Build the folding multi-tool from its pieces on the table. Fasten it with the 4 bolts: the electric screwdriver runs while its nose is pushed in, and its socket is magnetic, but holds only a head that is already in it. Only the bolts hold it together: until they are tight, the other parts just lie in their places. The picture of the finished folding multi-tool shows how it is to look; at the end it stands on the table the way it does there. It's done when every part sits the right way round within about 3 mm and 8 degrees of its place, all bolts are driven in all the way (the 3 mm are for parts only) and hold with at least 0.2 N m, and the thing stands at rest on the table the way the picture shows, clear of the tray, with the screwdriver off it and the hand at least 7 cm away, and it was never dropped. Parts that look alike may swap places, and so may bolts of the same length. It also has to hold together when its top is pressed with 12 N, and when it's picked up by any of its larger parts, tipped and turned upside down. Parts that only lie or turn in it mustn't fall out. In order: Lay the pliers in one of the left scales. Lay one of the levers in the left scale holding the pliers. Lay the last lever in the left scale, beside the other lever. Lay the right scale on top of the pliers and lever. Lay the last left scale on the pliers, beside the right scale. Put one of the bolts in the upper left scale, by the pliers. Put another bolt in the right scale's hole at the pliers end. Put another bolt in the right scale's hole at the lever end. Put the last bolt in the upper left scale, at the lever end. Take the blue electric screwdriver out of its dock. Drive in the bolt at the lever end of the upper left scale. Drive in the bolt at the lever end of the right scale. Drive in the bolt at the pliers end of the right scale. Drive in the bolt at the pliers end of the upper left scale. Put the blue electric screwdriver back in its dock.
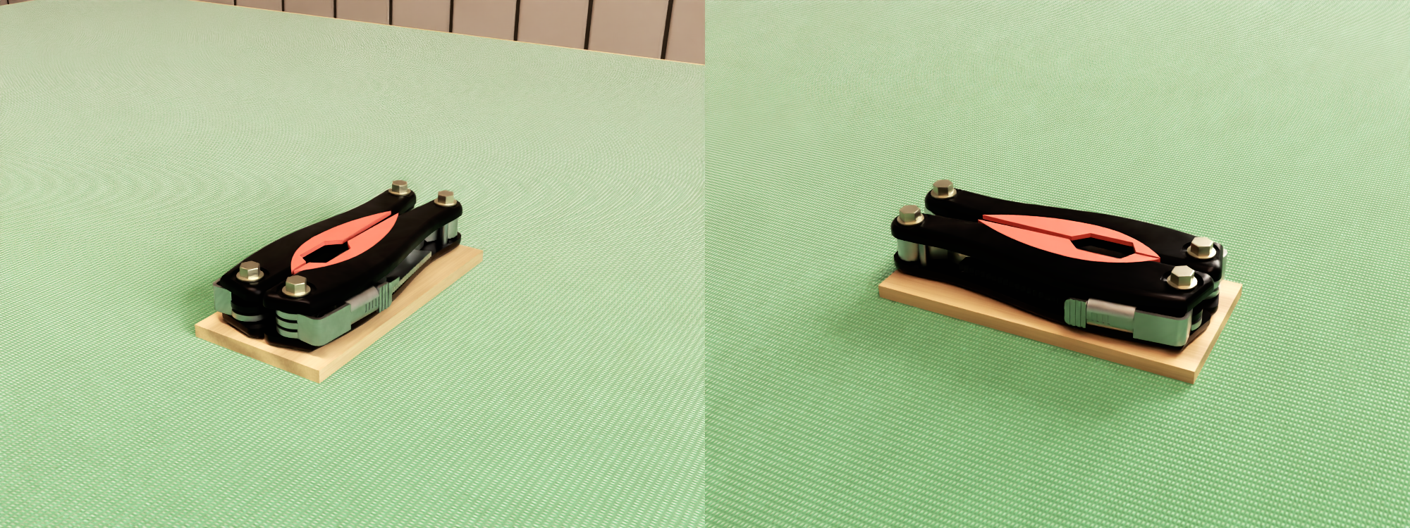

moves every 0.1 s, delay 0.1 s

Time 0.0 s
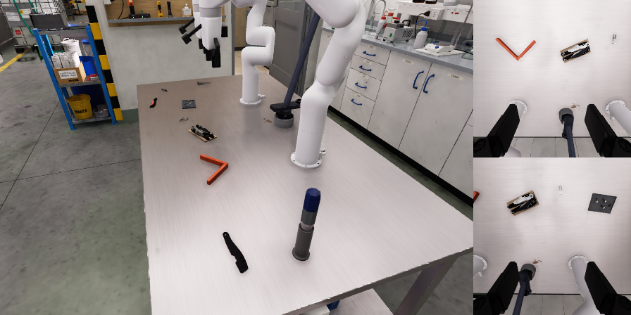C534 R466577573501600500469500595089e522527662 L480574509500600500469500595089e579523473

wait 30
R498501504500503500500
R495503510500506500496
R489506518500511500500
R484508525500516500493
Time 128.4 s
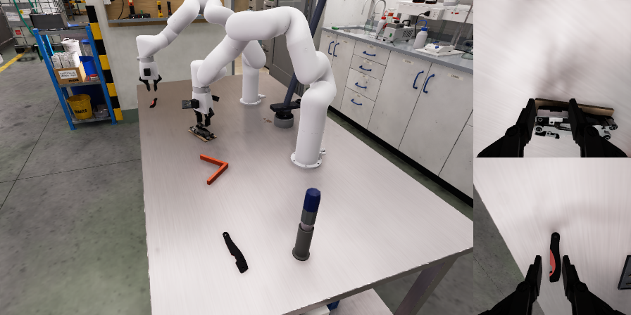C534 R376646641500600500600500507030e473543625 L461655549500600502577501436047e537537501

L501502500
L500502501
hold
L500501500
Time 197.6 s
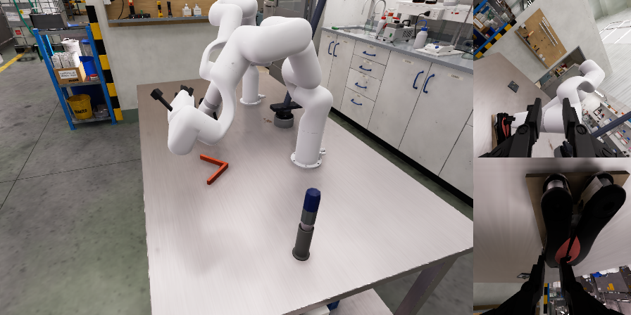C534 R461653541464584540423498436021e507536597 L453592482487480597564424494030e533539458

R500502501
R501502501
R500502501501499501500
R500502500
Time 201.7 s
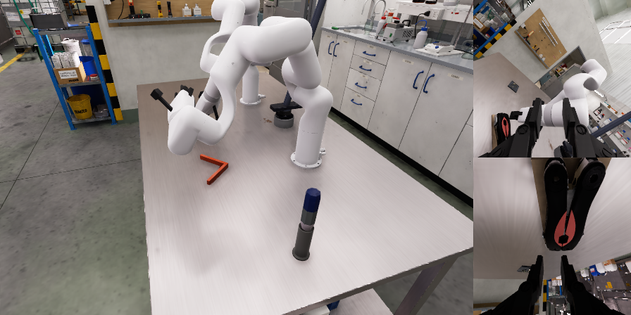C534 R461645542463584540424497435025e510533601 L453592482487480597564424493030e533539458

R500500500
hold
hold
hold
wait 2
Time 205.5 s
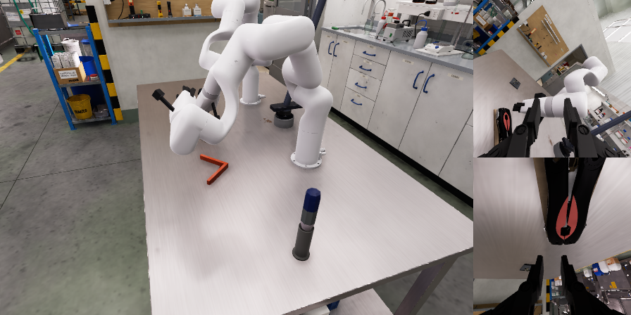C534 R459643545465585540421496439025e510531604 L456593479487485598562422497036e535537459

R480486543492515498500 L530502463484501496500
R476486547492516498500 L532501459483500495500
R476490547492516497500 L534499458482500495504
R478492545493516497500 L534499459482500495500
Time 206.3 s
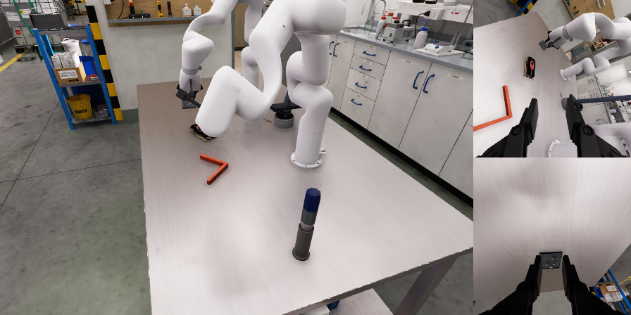C534 R441634582487594531402492482029e514523628 L483593445487536592552423537041e552529460

R476502549495519496500 L532500458481500495500
R479504545495517496500 L532501460482500495500
R483506541496514497500 L531501463483499496504
R489505527498509499500 L531500463483499496500
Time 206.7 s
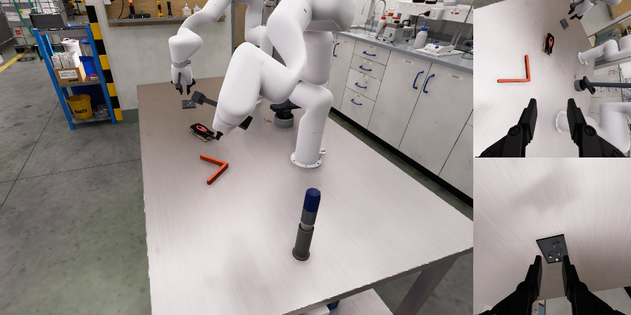C534 R432635603500597526401498510029e513523631 L497593427489560580546432557044e558527461

R493504518499507499500 L532498460482499496500
R496502508 L533499458482499496500
R498500504500501500500 L533500457482498496504
L534501458481498495500
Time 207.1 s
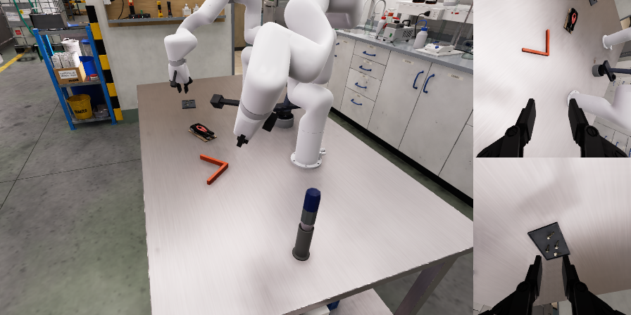C534 R428637612505597523402500521029e511524631 L511593410491578562540446574048e563525463

L536499458481498495500
L534498459482499496500
L532498456481498497500
L531498456481498497500
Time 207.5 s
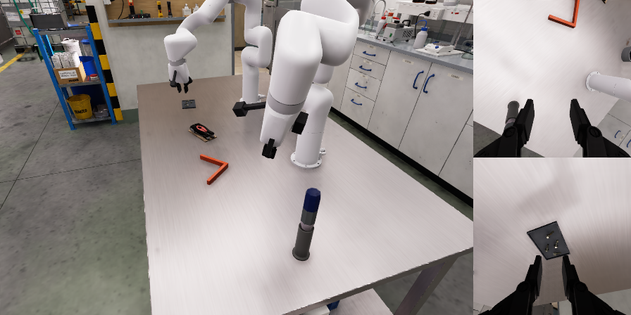C534 R428637612505597523402500521029e511524631 L529593389495593535535468588052e569524466

L534500455481498496505
L530501461483498497500
L526503469485498498500
L521503477488498498500
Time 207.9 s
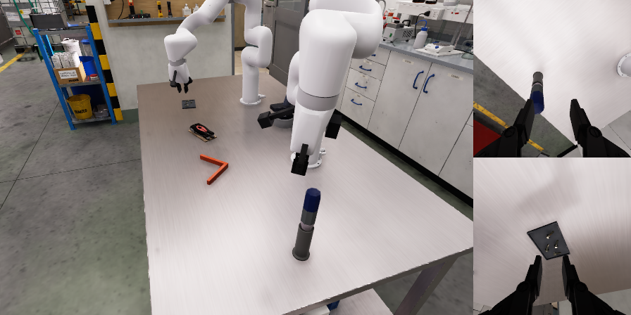C534 R428637612505597523402500521029e511524631 L541592373498599513531488594053e572524467

L512501485492499499497
L505500491495500499500
hold
hold
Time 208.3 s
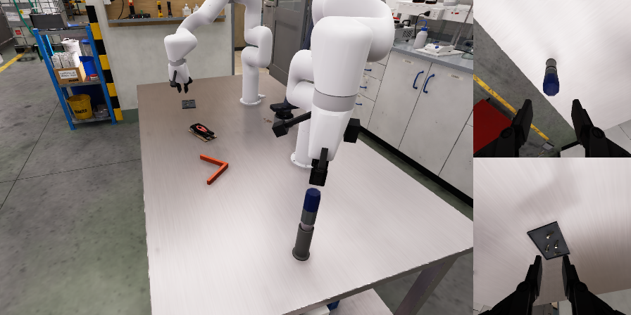C534 R428637612505597523402500521029e511524631 L548593365500600500529500596054e574523469

hold
hold
hold
hold
L500500500
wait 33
R501501498499500500500
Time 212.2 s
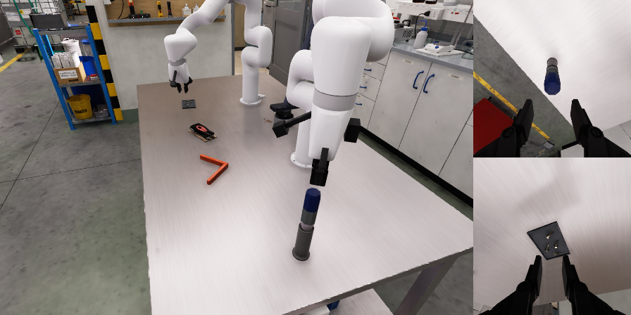C534 R428637612505597523402500521029e511524631 L547593365500600500529500596054e574523469

R502502493496501499500
R504503487492501499500
R505504481487502499500
R506504475481503499503
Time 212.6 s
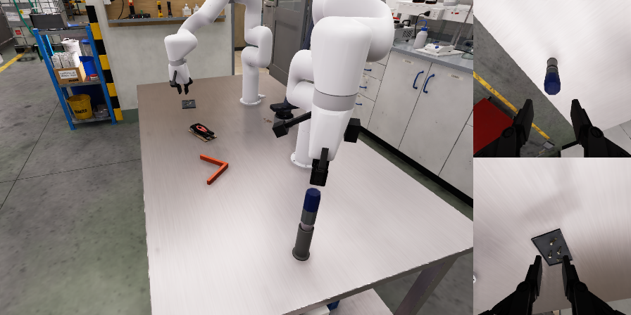C534 R429638608506599515402503522029e511524631 L547593365500600500529500596054e574523469

R504503469476505499500
R501502467473507501496
R497499473474509504500
R493496480476511506492
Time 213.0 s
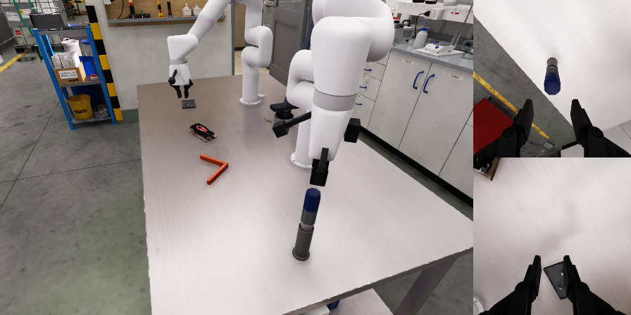C534 R430639595505598479405511528029e512523633 L547593365500600500529500596054e574523469

R489496489480513508500
R488498497482515509500
R488500507485517510500
R490501515489518510500
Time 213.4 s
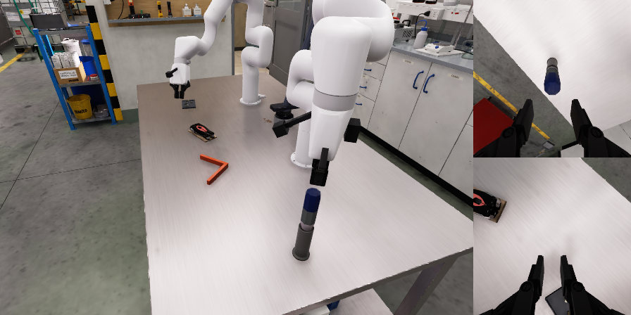C534 R425637591487587453411510543024e514523635 L547593365500600500529500596054e574523469

R495505522493519509503
R499508527496519507496
R505513534499521505500
R509515536502521504491
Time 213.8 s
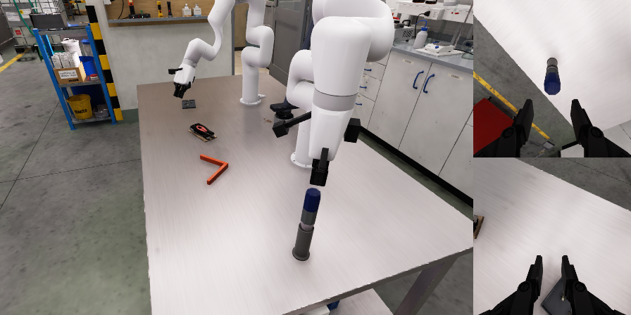C534 R424640602463580452425505566025e516523638 L547593365500600500529500596054e574523469

R513517532503518502500
R512516524503515500500
R511518518503511499500
R508518512502507499500
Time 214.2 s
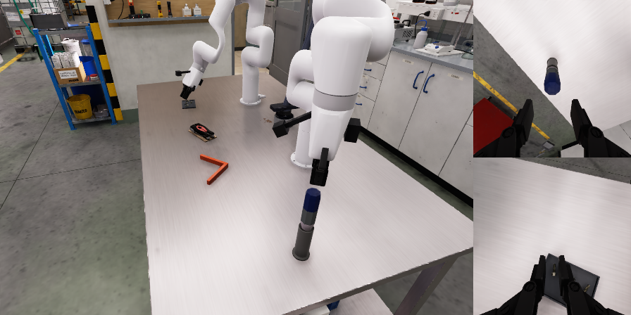C534 R429647614451580466445501583019e516523638 L547593365500600500529500596054e574523469

R504516505
R500513501500501500500
R499509500
R499505501
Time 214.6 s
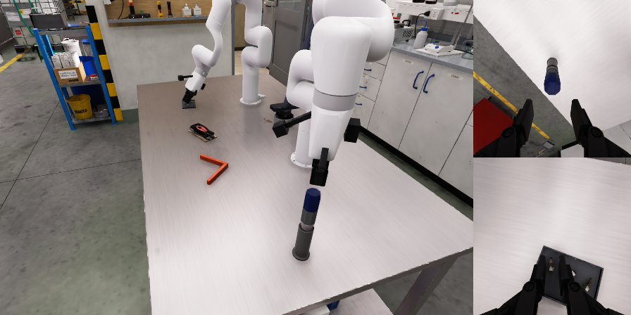C534 R430654616449581470448500586019e511524634 L547593365500600500529500596054e574523469

hold
R500500500
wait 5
R500499500500500500504
R500497500
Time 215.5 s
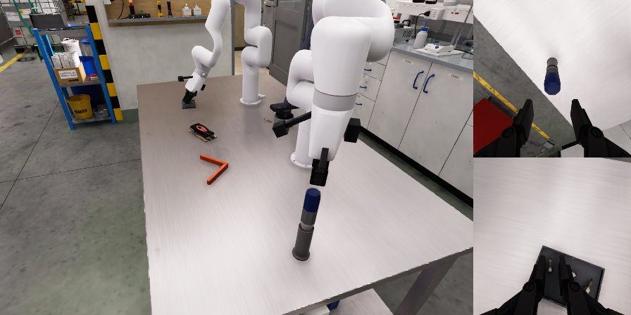C534 R430655617450581470448500586019e510524633 L547593365500600500529500596054e574523469

R501494500500500500514
R501490499
R501487500500500500517
R500485500
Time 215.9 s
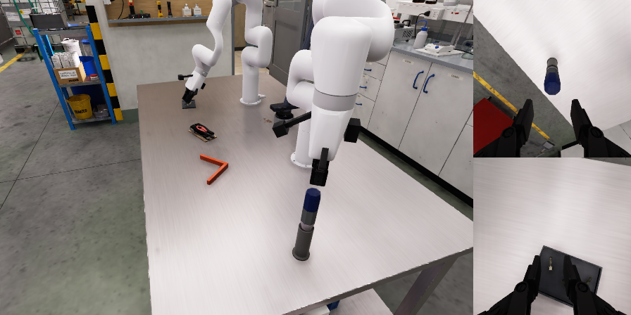C534 R430651616449581469448500586034e514523636 L547593365500600500529500596054e574523469

R500486500500500500518
R499487499
R500489499500500500508e509500513
R500491499
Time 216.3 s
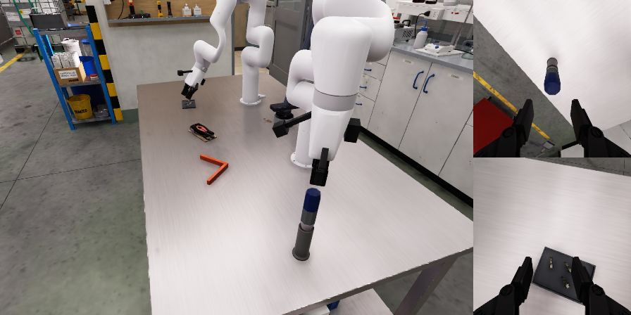C534 R430646616450581469448500586056e518523640 L547593365500600500529500596054e574523469

hold
R500498500
hold
hold
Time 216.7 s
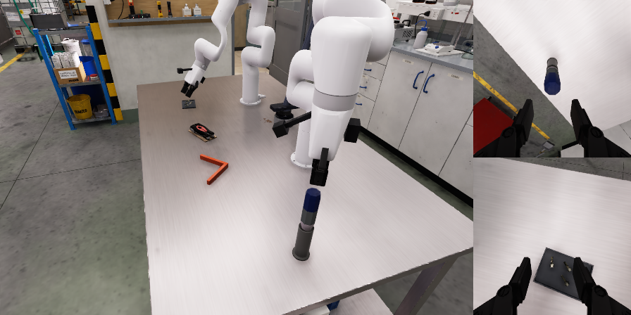C534 R430643616450581469448500586060e520523643 L547593365500600500529500596054e574523469

hold
hold
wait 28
R499500500500499500503
R498500501501498499503
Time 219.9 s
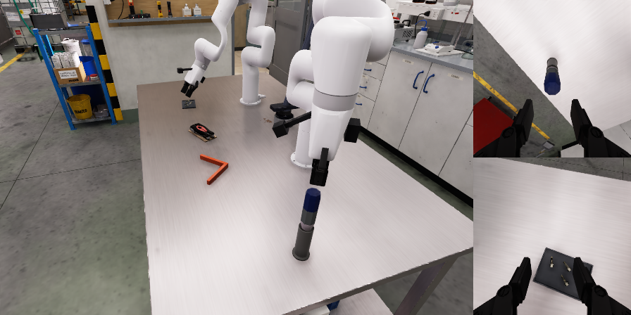C534 R430643616450581469448500586060e520523643 L547593365500600500529500596054e574523469

R498501503501495499489
R497501505500490500500
R496501507500486500475
R497502509501484499500
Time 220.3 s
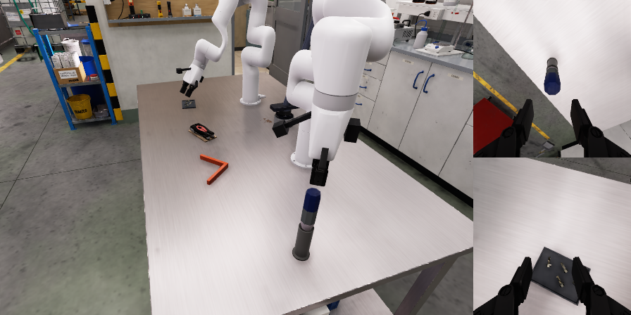C534 R429644618454581465439500579053e520523644 L547593365500600500529500596054e574523469

R501504511500482499478
R506505513499480500500
R509507513499479501490
R511509511499482501500
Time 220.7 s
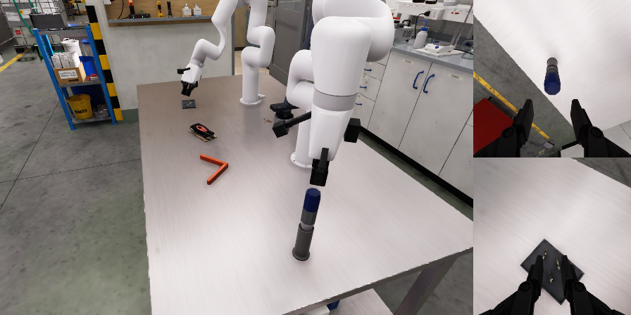C534 R430646623466582453419500559025e520523645 L547593365500600500529500596054e574523469

R509511509499486501500
R507512507499490501500
R506513505499493500500
R503512502
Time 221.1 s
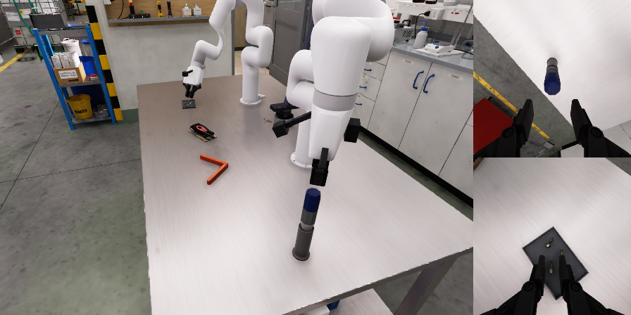C534 R434651626475581447409500542020e515523642 L547593365500600500529500596054e574523469

R500510500500499500503
R500507500500500500503
R500503500500500500503
R500501500500500500496
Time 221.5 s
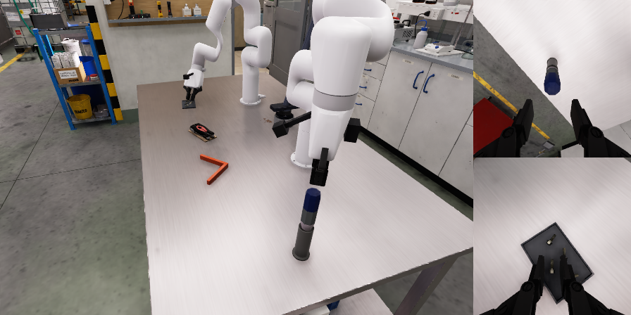C534 R434655626476581446409500541023e509524637 L547593365500600500529500596054e574523469

hold
hold
hold
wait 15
R500502501
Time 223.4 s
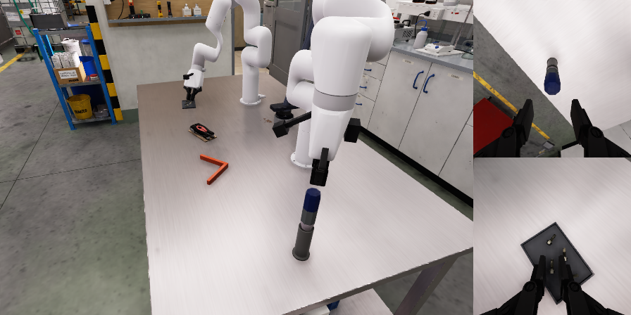C534 R434655626476581446409500541018e508524636 L547593365500600500529500596054e574523469

R500505501
R500506501
R501505501
R501504501
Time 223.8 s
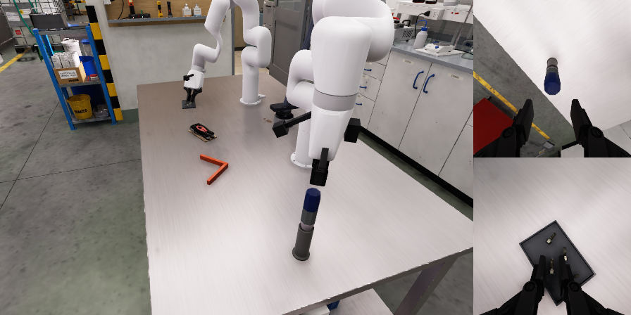C534 R434656627476581446409500541018e506525634 L547593365500600500529500596054e574523469

R500504500
hold
R500501500
hold
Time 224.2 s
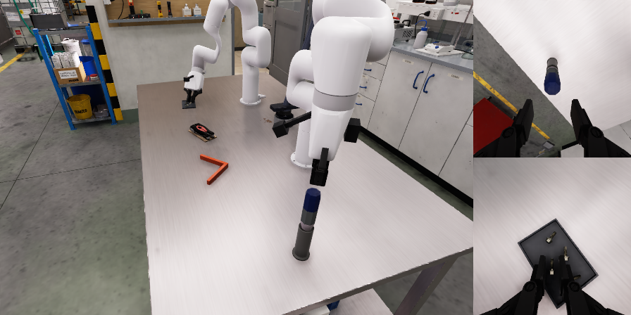C534 R434658627476581446409500541018e504525633 L547593365500600500529500596054e574523469

hold
hold
hold
R500500500500500500482
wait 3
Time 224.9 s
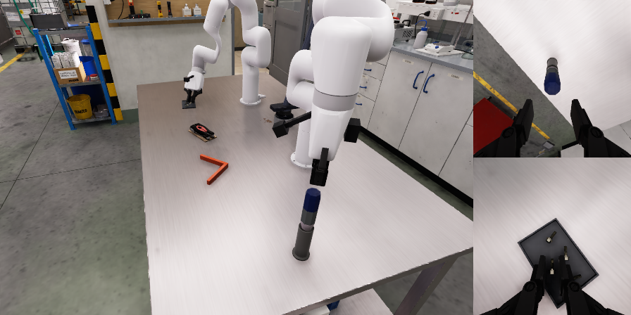C534 R434658627476581446409500541016e504525633 L547593365500600500529500596054e574523469

hold
hold
hold
hold
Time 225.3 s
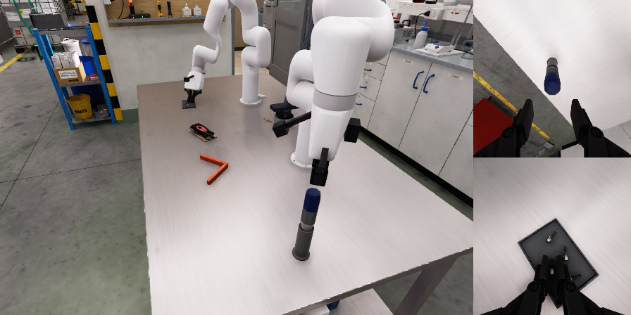C534 R434658627476581446409500541011e504525633 L547593365500600500529500596054e574523469

hold
hold
R500501500
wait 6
Re501500506
hold
hold
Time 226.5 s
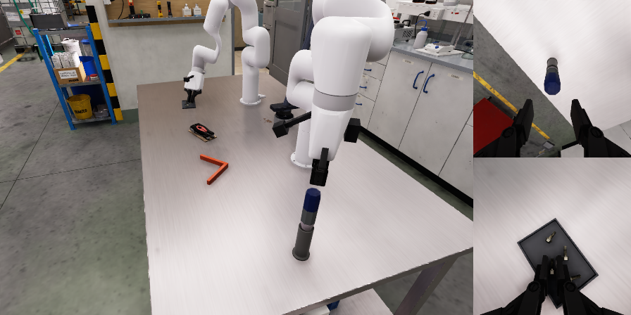C534 R434658627476581446409500541011e504525634 L547593365500600500529500596054e574523469

hold
R501499500
R501496500
R500488500
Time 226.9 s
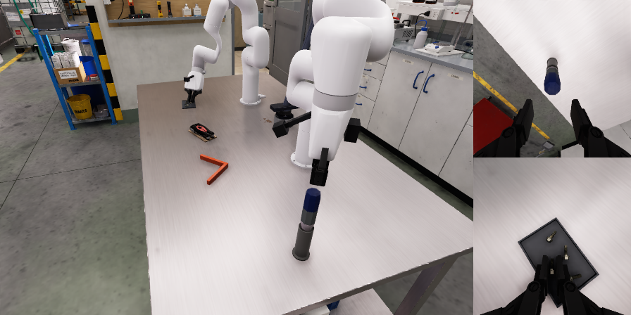C534 R435658627476581446409500541011e504525634 L547593365500600500529500596054e574523469

R499481501
R499477502
R500477501
R499483501
